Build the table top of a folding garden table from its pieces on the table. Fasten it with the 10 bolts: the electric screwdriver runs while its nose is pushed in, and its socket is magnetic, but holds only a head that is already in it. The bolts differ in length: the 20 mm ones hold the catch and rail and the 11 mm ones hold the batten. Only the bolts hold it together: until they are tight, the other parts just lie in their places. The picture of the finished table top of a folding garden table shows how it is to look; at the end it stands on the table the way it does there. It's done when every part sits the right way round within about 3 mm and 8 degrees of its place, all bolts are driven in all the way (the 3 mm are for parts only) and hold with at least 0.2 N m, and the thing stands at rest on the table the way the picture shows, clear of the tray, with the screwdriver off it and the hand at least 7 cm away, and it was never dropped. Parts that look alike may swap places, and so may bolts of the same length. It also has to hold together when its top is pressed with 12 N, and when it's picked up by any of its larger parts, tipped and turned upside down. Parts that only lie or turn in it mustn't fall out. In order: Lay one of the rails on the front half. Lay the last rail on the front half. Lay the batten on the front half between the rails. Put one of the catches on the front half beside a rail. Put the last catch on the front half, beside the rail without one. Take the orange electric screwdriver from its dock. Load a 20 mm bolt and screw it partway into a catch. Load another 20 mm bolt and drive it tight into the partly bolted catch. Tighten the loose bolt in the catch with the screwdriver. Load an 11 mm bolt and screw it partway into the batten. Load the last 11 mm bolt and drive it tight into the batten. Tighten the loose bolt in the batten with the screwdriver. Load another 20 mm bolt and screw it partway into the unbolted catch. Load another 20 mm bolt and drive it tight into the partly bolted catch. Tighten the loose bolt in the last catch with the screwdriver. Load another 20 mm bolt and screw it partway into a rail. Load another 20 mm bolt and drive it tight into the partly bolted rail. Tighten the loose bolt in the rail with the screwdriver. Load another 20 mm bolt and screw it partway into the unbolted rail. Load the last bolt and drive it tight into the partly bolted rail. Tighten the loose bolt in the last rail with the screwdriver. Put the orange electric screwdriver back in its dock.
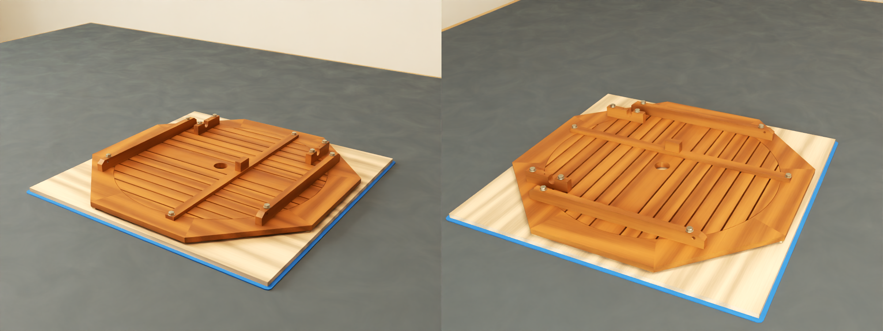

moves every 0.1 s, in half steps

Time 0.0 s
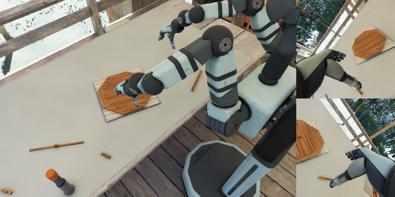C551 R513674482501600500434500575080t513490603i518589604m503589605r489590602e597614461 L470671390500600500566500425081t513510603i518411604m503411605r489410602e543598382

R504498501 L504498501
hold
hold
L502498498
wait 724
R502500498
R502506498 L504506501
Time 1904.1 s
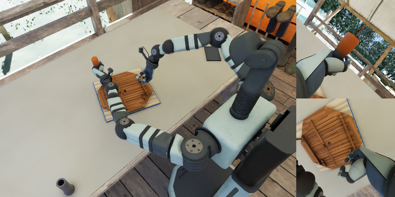C551 R474713450424540448530592527006t515526591i515553592m505537562r492534555e570648454 L421703481509495599600501491000t530447586i517469558m505470557r492472551e465695367

L502496498i501492489
Lm499491491
hold
hold
Lr499490494
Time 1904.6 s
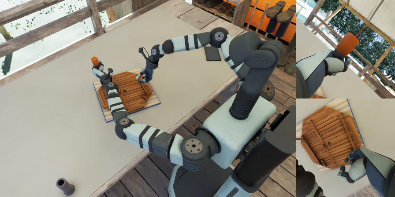C551 R474713450425540448530592527006t515526591i515553592m505537562r492534555e570648454 L421703481509495599600500491000t530447586i517469558m504470557r492472551e465695367

hold
hold
hold
Lm501490492
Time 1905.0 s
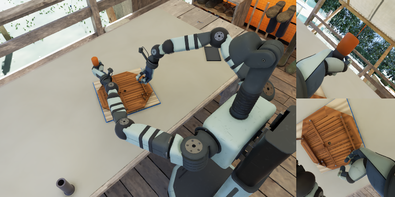C551 R474713450425540448530592527006t515526591i515553592m505537562r492534555e570648454 L420703481509494599600500491000t530447586i517469558m504470557r492471551e465695367

hold
hold
hold
hold
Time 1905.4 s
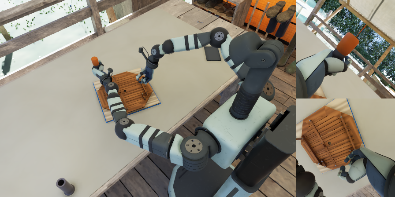C551 R474713450425540448530592527006t515526591i515553592m505537562r492534555e570648454 L420703481509494599600500491000t530447586i517469558m505470557r492471551e465695367

hold
hold
hold
hold
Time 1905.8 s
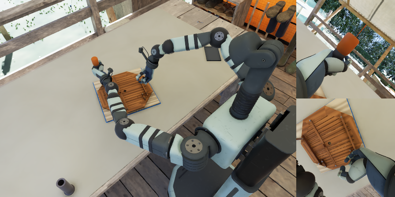C551 R474713450425540448530592527006t515526591i515553592m505537562r492534555e570648454 L420703481509495599600500491000t530447586i517469558m505470557r492471551e465695367

hold
hold
Lm499491491
hold
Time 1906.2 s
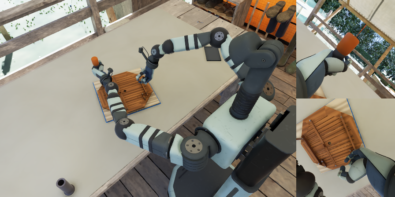C551 R474713450425540448530592527006t515526591i515553592m505537562r492534555e570648454 L420703481509495599600500491000t530447586i517469558m505470557r492471551e465695367

Li500492490r499491493
hold
hold
hold
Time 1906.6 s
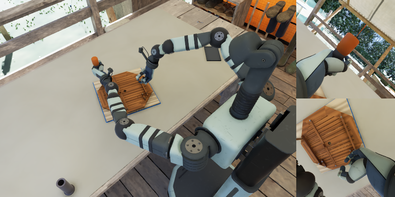C551 R474713450425540448530592527006t515526591i515553592m505537562r492534555e570648454 L420703481509495599600500491000t530447586i516469558m504470557r492472551e465695367

Li501492490m501491491
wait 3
Li502492490
hold
hold
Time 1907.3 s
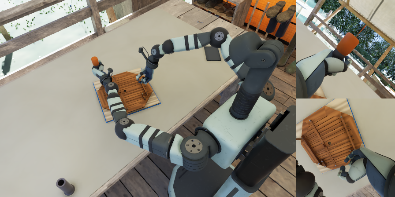C551 R474713450425540448530592527006t515526591i515553592m505537562r492534555e570648454 L420703481509495599600500491000t530447586i517469558m505470557r492472551e465695367

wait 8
L502498498i501492490
hold
L504498499m499490492
hold
